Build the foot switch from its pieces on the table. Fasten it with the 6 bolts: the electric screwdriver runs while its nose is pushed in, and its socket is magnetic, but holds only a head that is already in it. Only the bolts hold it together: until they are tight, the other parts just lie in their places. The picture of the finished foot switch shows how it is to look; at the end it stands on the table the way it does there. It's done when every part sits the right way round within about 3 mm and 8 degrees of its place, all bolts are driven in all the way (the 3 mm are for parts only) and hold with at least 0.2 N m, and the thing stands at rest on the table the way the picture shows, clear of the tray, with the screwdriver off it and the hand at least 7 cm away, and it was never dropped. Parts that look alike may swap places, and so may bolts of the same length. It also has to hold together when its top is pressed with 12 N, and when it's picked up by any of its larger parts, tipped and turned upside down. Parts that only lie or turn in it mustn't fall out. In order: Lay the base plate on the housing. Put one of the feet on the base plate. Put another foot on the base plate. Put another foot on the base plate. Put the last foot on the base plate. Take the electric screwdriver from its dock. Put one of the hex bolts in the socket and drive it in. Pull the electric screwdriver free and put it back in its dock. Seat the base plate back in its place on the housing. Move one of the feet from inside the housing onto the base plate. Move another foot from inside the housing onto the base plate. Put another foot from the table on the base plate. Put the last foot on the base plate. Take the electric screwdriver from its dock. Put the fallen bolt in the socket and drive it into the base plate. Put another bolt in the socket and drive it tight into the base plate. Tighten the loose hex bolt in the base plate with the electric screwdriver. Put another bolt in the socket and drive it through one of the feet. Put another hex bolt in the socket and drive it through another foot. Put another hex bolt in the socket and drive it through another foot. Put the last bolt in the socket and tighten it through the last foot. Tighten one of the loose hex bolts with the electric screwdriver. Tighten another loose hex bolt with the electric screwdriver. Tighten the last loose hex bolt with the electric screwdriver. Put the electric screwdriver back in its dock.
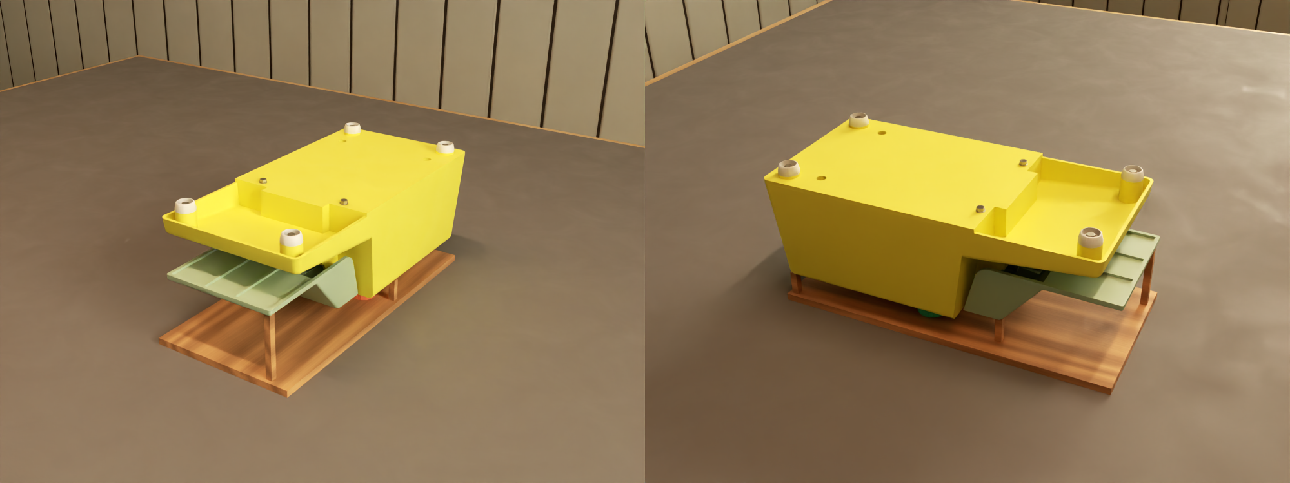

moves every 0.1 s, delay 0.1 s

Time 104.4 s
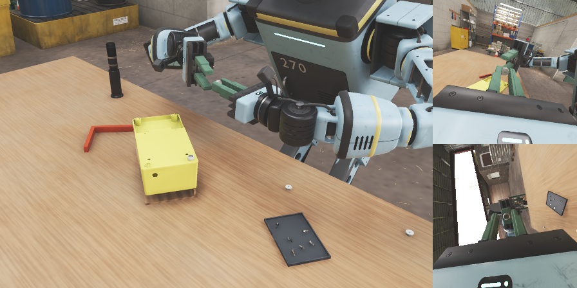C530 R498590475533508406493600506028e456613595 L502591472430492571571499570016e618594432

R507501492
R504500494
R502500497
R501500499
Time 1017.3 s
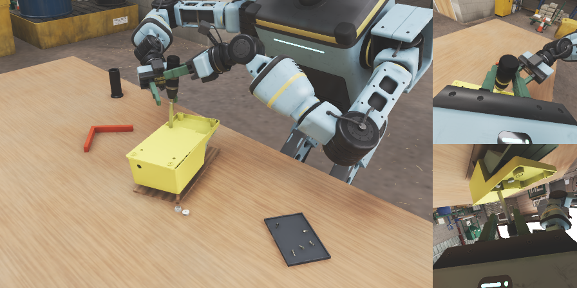C530 R469622514531538413595496532036e457591638 L471598507412537530534506594032e575615451

hold
hold
hold
hold
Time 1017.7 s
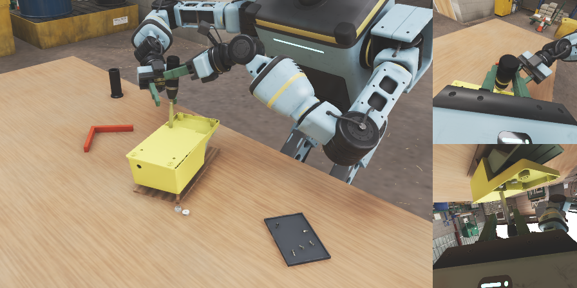C530 R468622514530537412594501533036e457592638 L471598507412537530534506594032e575615451

hold
L500501499
hold
hold
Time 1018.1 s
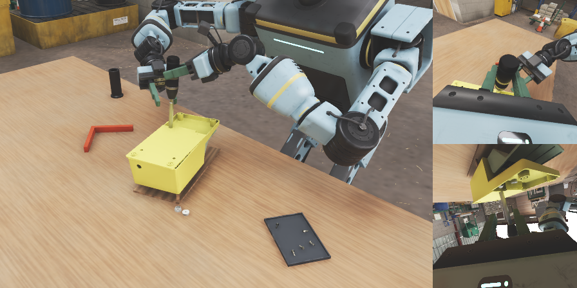C530 R468622514531537412594501533036e457592638 L471598507412537530534506594032e575615451

hold
hold
hold
hold
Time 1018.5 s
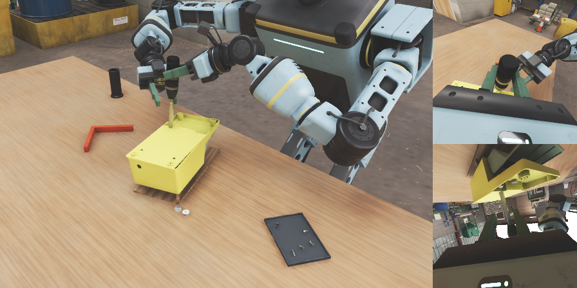C530 R468622514531537412594501533036e457592638 L471598507412537530534506594032e575615451

hold
hold
hold
hold
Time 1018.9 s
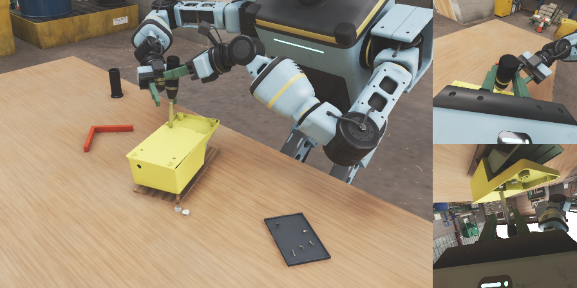C530 R468622514531537412594501533036e457592638 L471598507412536530534506594032e575615451

hold
hold
hold
hold
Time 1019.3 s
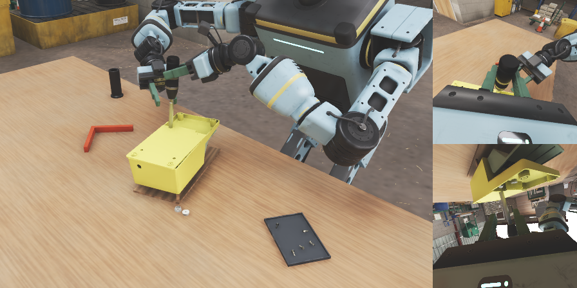C530 R468622514531537412594501533036e457592638 L471598507412537530534506594032e575615451

hold
hold
hold
hold
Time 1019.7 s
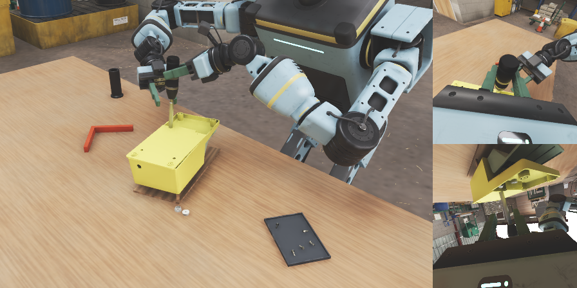C530 R468622514531537412594501533036e457592638 L471598507412537530534506594032e575615451

hold
hold
hold
hold
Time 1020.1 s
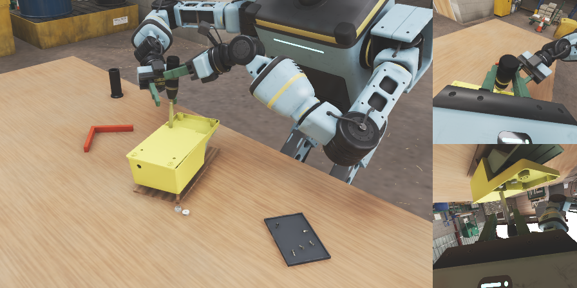C530 R468622514531537412594501533036e457592638 L471598507412537530534506594032e575615451

hold
hold
hold
hold
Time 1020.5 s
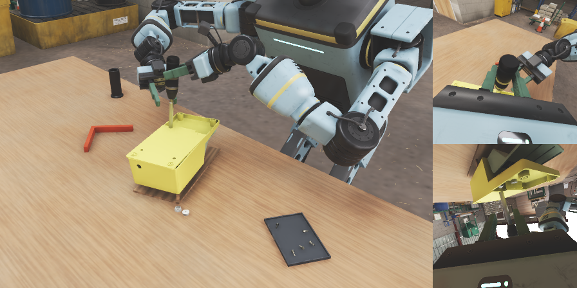C530 R468622514531537412594501533036e457592638 L471598507412537530534506594032e575615451

hold
hold
hold
hold
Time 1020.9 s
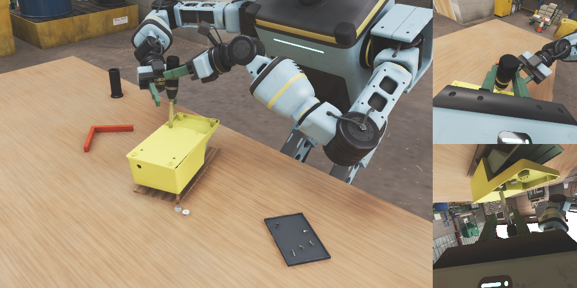C530 R468622514531537412594501533036e457592638 L471598507412537530534506594032e575615451

hold
hold
hold
hold
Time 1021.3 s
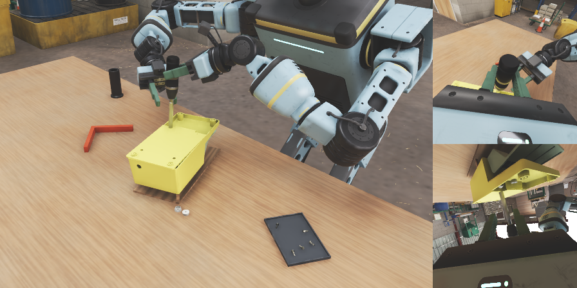C530 R468622514531537412594501533036e457592638 L471598507412536530534506594032e575615451

hold
hold
hold
hold
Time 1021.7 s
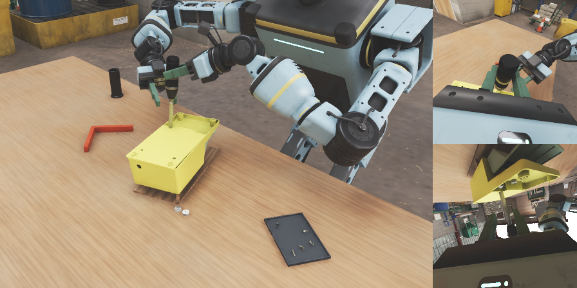C530 R468622514531537412594501533036e457592638 L471598507412537530534506594032e575615451

hold
hold
hold
hold
